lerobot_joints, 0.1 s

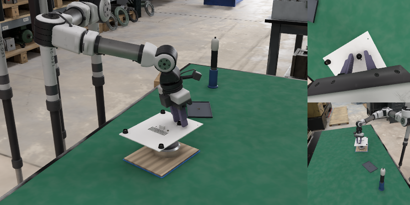R joints 81 91 -101 103 -82 68 -41, 698 -202 112, 13 22 -97, 87 -50 0, 32. Torso joints 678. Base. Camera 1153 -1236 670, -43 81 -40, 88 47 -1
{"j1.pos": 81.4, "j2.pos": 90.7, "j3.pos": -101.0, "j4.pos": 103.2, "j5.pos": -82.1, "j6.pos": 67.6, "j7.pos": -40.9, "grip.pos": 29, "t1.pos": 678.4, "forward.pos": 0.0, "left.pos": 0.0, "turn_left.pos": 0.0}

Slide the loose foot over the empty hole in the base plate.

{"j1.pos": 81.4, "j2.pos": 90.7, "j3.pos": -101.1, "j4.pos": 103.2, "j5.pos": -82.2, "j6.pos": 67.6, "j7.pos": -40.9, "grip.pos": 26, "t1.pos": 678.4, "forward.pos": 0.0, "left.pos": 0.0, "turn_left.pos": 0.0}
